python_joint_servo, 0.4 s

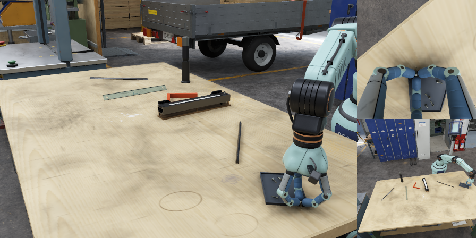R joints -28 59 41 -6 70 92, 587 318 7, 0 0 -100, 45 -89 0, 9, tips 0 -12 132, 11 6 132, -11 6 133. Torso joints 155. Base. Camera 1174 863 489, -43 -84 -34, -89 46 -1
arm.servo_j([-0.481, 1.027, 0.718, -0.097, 1.227, 1.612])
arm.gripper.move(0.009)
arm.move_thumb(0.000, -0.012, 0.132)
arm.move_index(0.011, 0.006, 0.132)
arm.move_middle(-0.011, 0.006, 0.133)
torso.move(0.155)
base.move(0.000, 0.000, 0.000)

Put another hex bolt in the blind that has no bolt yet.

arm.servo_j([-0.481, 1.028, 0.716, -0.097, 1.228, 1.612])
arm.gripper.move(0.001)
arm.move_thumb(0.000, -0.007, 0.133)
arm.move_index(0.005, 0.003, 0.132)
arm.move_middle(-0.005, 0.003, 0.133)
